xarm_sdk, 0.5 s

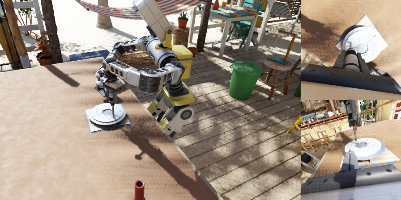R 379 -33 81, -14 98 -12, 99 14 0, 2. L 383 173 172, 0 1 -100, 62 -79 -1, 33. Base. Camera 498 1232 873, -25 -79 -55, -96 28 4
right.set_servo_cartesian([378.9, -33.1, 81.4, 179.8, -82.9, 98.3])
right.set_gripper_position(12)
left.set_servo_cartesian([383.4, 173.3, 172.1, -179.7, -0.1, 38.1])
left.set_gripper_position(256)
base.move(0.0, 0.0, 0.0)

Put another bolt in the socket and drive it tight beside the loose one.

right.set_servo_cartesian([379.1, -33.3, 81.3, 179.6, -82.9, 98.5])
right.set_gripper_position(3)
left.set_servo_cartesian([383.4, 173.4, 168.4, -179.9, 0.0, 38.1])
left.set_gripper_position(179)
base.move(-0.1, 0.0, 0.0)
